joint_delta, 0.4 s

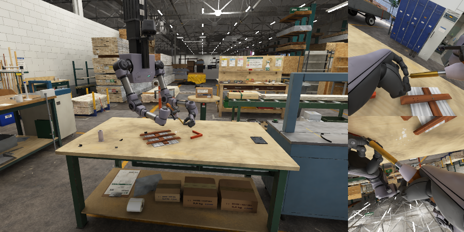R joints 18 -5 62 -101 103 -57, 451 45 1025, 17 92 37, -70 37 -61, 0, tips 35 63 104, 21 37 69, 5 36 69, -11 31 64, -25 29 61. L joints 18 -3 74 63 -70 -10, 522 26 890, -29 -82 -50, -94 35 -2, 0, tips 16 -39 108, 21 -54 109, 5 -44 67, -12 -42 59, -28 -39 54. Torso joints 550. Base. Camera 1440 -1221 1384, -61 75 -26, 77 64 0

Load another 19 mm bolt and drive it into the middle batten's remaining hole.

R497500511498501509500t499503499i500507489m501510489r500510488l499509486 L502503498503499499501t500504500i500495500m500501505r500501505l500501504 B500500500
